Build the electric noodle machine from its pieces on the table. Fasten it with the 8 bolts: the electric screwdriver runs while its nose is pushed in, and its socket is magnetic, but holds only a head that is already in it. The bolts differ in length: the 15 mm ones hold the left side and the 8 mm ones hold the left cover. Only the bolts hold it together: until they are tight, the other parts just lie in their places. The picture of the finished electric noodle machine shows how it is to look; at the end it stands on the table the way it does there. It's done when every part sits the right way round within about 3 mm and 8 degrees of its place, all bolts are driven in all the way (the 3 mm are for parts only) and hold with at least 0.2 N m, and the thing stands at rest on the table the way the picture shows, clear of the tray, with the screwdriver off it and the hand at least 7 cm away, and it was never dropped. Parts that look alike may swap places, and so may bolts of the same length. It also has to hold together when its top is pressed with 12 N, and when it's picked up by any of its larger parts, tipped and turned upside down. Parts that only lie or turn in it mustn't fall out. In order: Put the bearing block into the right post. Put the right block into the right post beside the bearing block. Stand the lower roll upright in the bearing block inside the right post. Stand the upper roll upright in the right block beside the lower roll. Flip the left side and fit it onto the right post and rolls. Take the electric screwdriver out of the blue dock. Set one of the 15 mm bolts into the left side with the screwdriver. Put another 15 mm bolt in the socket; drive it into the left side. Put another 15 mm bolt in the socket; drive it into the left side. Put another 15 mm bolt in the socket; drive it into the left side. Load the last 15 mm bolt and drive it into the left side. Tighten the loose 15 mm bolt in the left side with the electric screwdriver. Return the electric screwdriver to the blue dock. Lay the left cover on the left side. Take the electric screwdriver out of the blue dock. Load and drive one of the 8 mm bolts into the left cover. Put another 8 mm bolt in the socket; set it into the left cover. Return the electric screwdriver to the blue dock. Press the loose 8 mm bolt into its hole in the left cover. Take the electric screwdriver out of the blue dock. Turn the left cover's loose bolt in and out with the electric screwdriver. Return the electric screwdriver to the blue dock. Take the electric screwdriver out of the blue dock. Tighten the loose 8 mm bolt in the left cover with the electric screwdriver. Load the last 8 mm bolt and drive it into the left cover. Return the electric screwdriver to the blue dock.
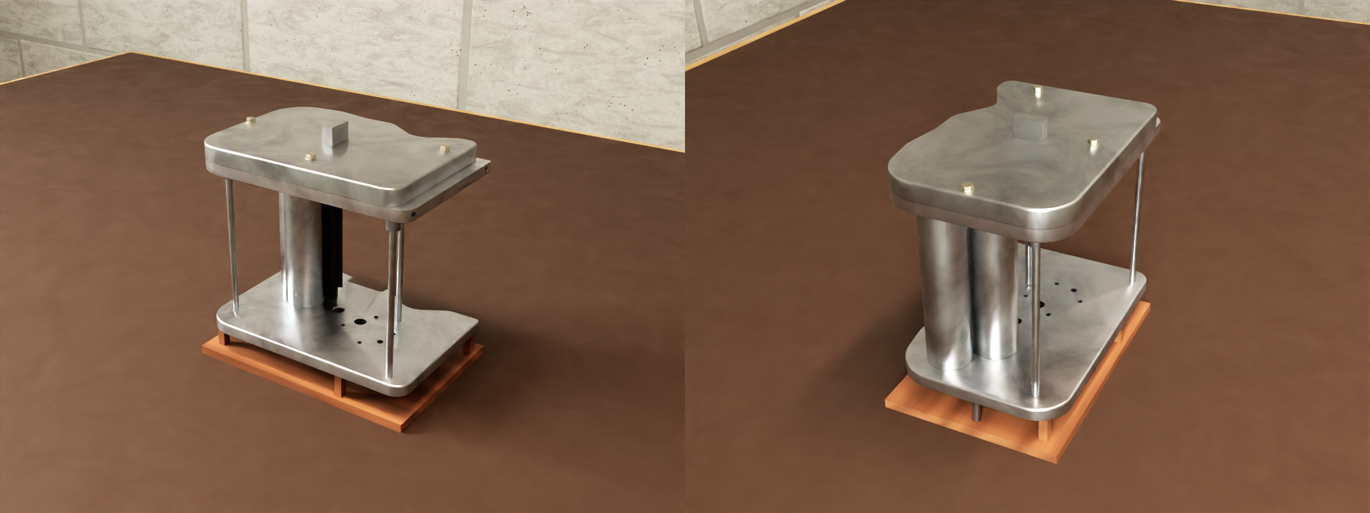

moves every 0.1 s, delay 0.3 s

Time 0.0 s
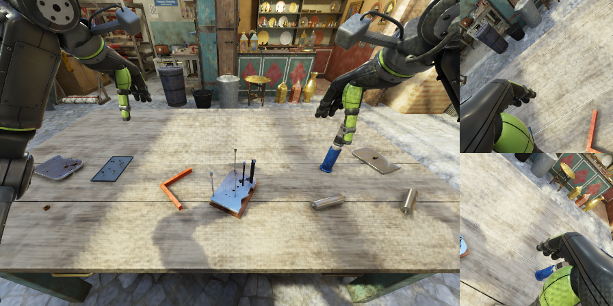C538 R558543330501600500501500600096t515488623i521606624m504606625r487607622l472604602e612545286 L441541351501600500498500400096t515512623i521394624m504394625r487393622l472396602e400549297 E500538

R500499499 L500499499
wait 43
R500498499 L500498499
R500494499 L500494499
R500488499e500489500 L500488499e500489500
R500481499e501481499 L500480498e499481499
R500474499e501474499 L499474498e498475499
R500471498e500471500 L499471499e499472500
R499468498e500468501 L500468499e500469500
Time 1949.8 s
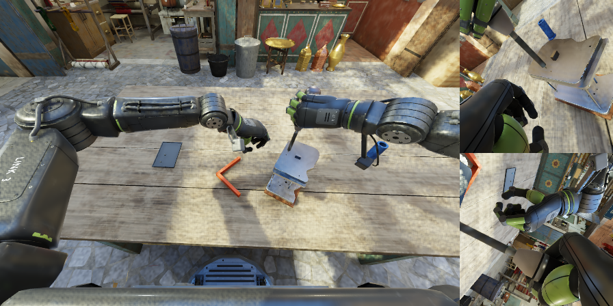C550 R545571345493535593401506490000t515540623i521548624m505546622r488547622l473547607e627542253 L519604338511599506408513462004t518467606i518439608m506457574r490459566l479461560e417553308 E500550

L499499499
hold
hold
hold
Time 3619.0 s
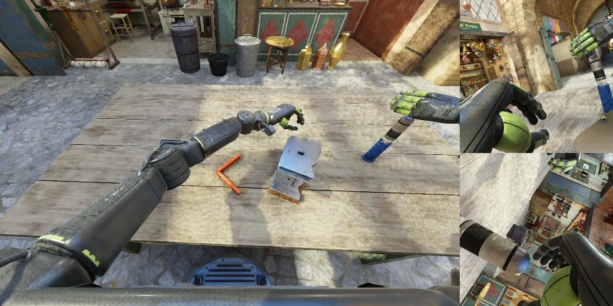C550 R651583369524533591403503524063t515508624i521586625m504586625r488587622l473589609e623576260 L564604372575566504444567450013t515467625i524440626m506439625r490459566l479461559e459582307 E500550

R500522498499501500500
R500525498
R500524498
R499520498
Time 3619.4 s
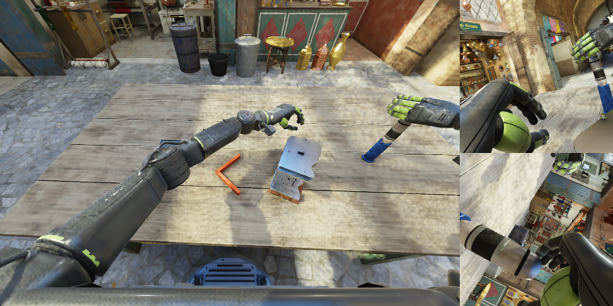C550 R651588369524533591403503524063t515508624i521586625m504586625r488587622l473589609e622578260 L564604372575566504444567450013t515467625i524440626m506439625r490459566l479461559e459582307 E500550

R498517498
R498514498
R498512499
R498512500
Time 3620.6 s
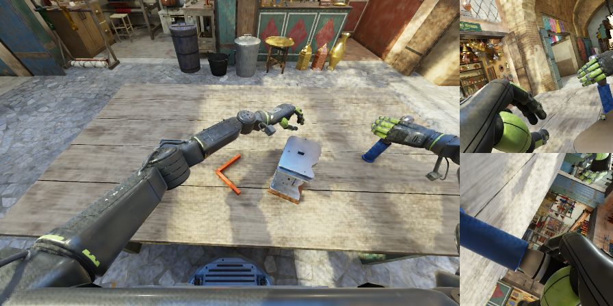C550 R651608369524534591403503525063t515508624i521586625m504586625r488587622l473589609e619585262 L564604372575566504444567450013t515467625i524440626m506439625r490459566l479461559e459582307 E500550

Rt500505500i500495500m500495500r500496500l500495500
Rt500505500i500495500m500495500r500495500
Rt500505500i500495500m500495500r500495500l500496500
Rt500504500i500495500m500495500r500495500l500496500
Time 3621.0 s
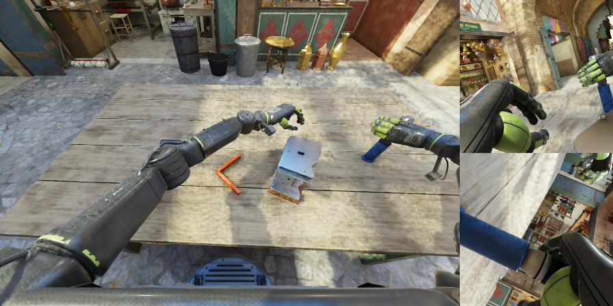C550 R651609370524534591403503525062t515508624i521585625m504586625r488586622l473588609e619585262 L564604372575566504444567450013t515467625i524440626m506439625r490459566l479461559e459582307 E500550

Rt500504500i500495500m500495500r500495500l500496500
Rt500504500i500495500m500495500r500495500l500496500
Rt500504500i500495500m500495500r500494500l500496500
Rt500504500i500495500m500495500r500494500l500496500
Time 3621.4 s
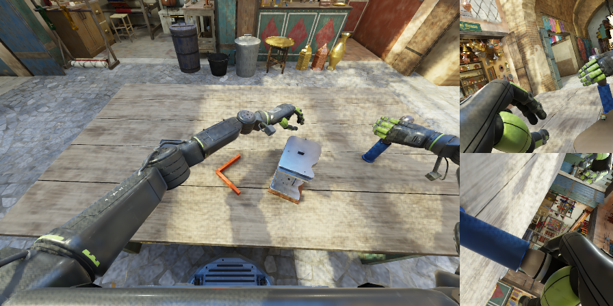C550 R651609370524534591403503525049t515515624i521578625m504579625r488580622l473582609e619585262 L564604372575566504444567450013t515467625i524440626m506439625r490459566l479461559e459582307 E500550

Rt500504500i500495500m500495500r500494500l500496500
Rt500504500i500495500m500495500r500494500l500496500
Rt500504500i500495500m500495500r500494500l500495500
Rt500504500i500495500m500495500r500494500l500495500
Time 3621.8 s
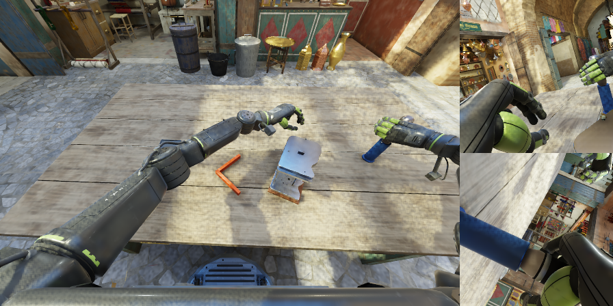C550 R651609370524534591403503525038t515519624i521572625m504573625r488573622l473576609e619585262 L564604372575566504444567450013t515467625i524440626m506439625r490459566l479461559e459582307 E500550

Rt500504500i500495500m500495500r500494500l500495500
Rt500504500i500495500m500495500r500494500l500495500
Rt500504500i500495500m500495500r500494499l500495500
Rt499505500i500495500m500495500r500494499l500495500
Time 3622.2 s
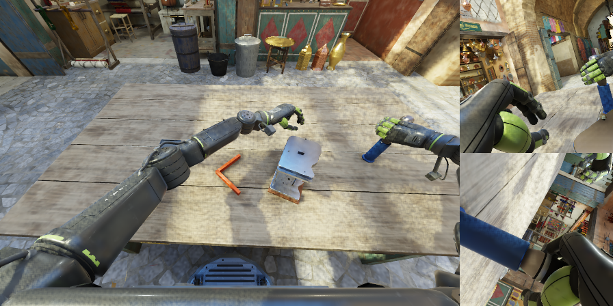C550 R651609370524534591403503525028t515524624i521566625m504566626r488565622l472571609e619585262 L564604372575566504444567450013t515467625i524440626m506439625r490459566l479461559e459582307 E500550

Rt499505500i500495500m500495500r500494500l500495500
Rt500505500i500495500m500494500l500494500
Rt500505500i500495500m499494500r500495500l500494500
Rt500505500i500494500m499494500l500494500
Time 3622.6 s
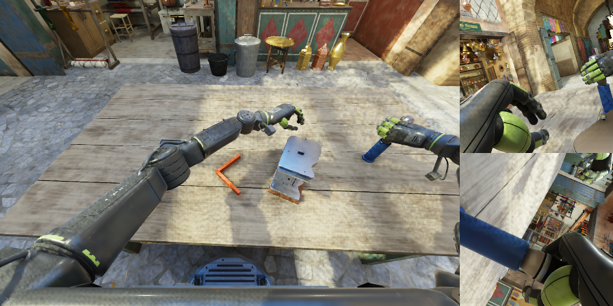C550 R651609370524534591403503525017t515528624i521560625m504560626r488558621l472564609e619585262 L564604372575566504444567450013t515467625i524440626m506439625r490459566l479461559e459582307 E500550

Rt500505500i500495500l500494500
Rt500505500i500499500
Rt501510497i499492497m501497498r500496500l501493500
Rt503523490i499484493m501494496
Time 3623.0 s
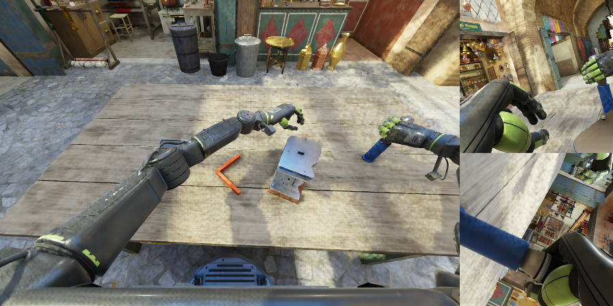C550 R651609370524534591403503525004t515535624i521554626m504553626r488552622l472557609e619585262 L564604372575566504444567450013t515467625i524440626m506439625r490459566l479461559e459582307 E500550

Rt505533483i498480490m501492495l501497499
Rt504528485l501497499
Rt503525487
Ri497483492
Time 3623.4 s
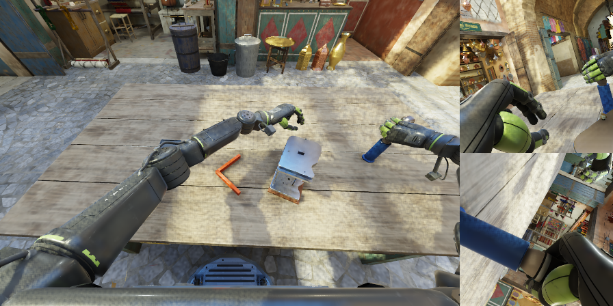C550 R652609370525534591403503525000t515540623i521551625m504549624r488548622l472550610e619585262 L564604372575566504444567450013t515467625i524440626m506439625r490459566l479461559e459582307 E500550

hold
Rt504524488
Ri499481491m500495498
Ri499480490
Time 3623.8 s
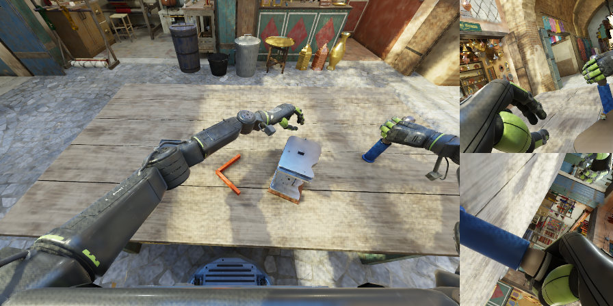C550 R652609370524534591403503525000t515543621i522550624m504547623r488547621l472548609e618585262 L564604372575566504444567450013t515467625i524440626m506439625r490459566l479461559e459582307 E500550

hold
R498497498
R498495498i497481491
R498491498
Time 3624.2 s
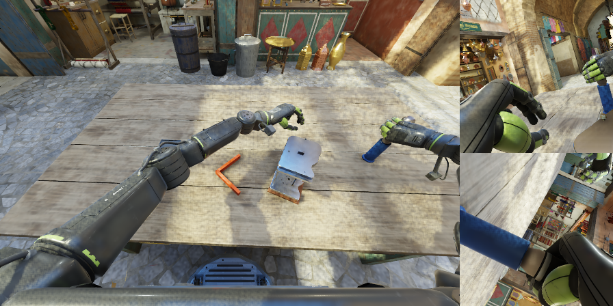C550 R651609370524534591403503525000t515543621i521550625m504546623r488547621l472548609e618585262 L563604372575566504444567450013t515467625i524440626m506439625r490459566l479461559e459582307 E500550

R497486498m501496498
R497482497t503524489
R497478497i497480490
R498474497
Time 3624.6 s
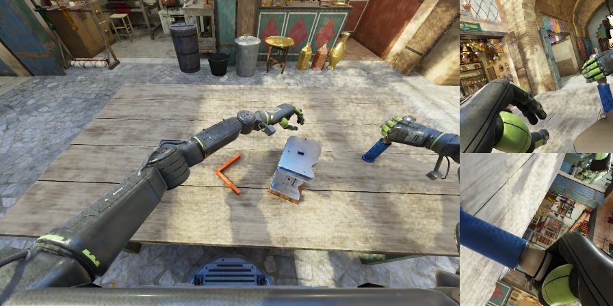C551 R652606367523534591403503524000t516543621i522550625m504545623r488547621l473548609e621584259 L565603368575566505445567450013t515467625i524440626m506439625r490459566l479461559e461581302 E500550

R498471497
R498466497
R498462498
R499460498499500501500
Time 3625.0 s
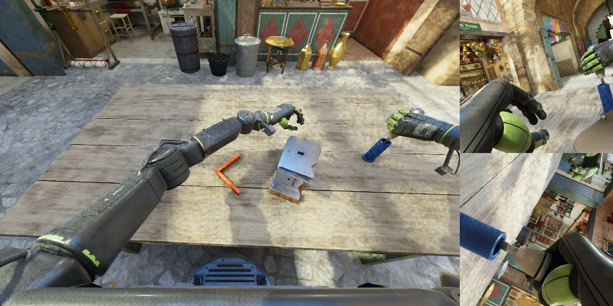C550 R651599369525533591403503525000t515543622i521550625m504545623r488547621l473548609e620583260 L563604372575566504444567450013t515467625i524440626m506439625r490459566l479461559e459582307 E500550

R500461499l500499499
R500464499
R499469498t504524489
R498475498e502489503
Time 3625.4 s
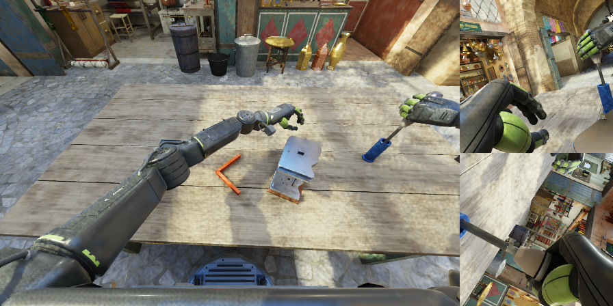C550 R651581369524534591403503525000t515543622i521550625m504545623r488547621l473547609e623575261 L563604372575566504444567450013t515467625i524440626m506439625r490459566l479461559e459582307 E500550

R498482497
R498489497
hold
hold
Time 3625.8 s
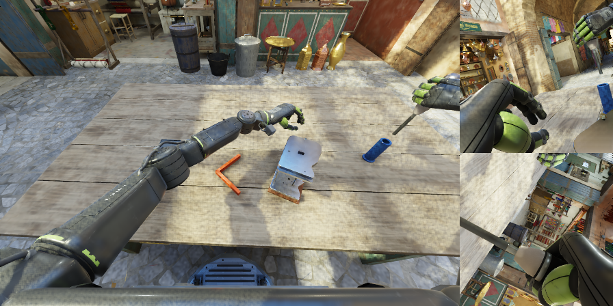C550 R651572369524534591403503525000t516543622i521550625m504545623r488547621l472547608e624571262 L564604372575566504444567450013t515467625i524440626m506439625r490459566l479461559e459582307 E500550

hold
hold
hold
Ri498480490
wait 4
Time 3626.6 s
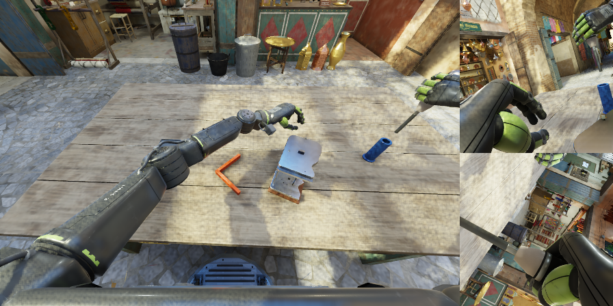C550 R651570369524534591403503525000t515543622i521550625m504545623r488547621l472547608e624570261 L563603372575566504444567450013t515467625i524440626m506439625r490459566l479461559e459582307 E500550

hold
hold
Ri498479489l499500500
hold
hold
Ri497480490
Rt504523489l500499500
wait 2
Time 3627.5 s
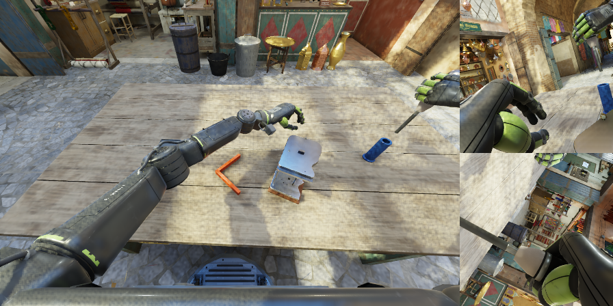C550 R651570369524534591403503525000t516543622i522550625m504545623r488547621l472548608e624570261 L563603372575566504444567450013t515467625i524440626m506439625r490459566l479461559e459582307 E500550

Rt503523490
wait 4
Rl500499500
hold
hold
